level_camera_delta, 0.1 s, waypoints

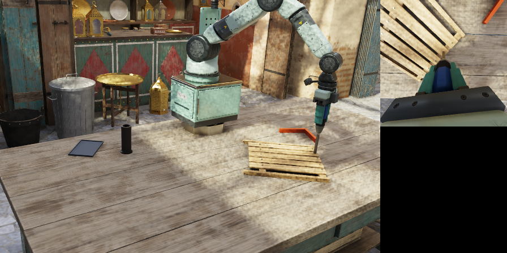R 530 478 1439, 0 100 0, 69 0 72, 32. Camera 645, 2 35 94, 100 -4 0

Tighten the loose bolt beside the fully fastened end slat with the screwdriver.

R500505500500500500490
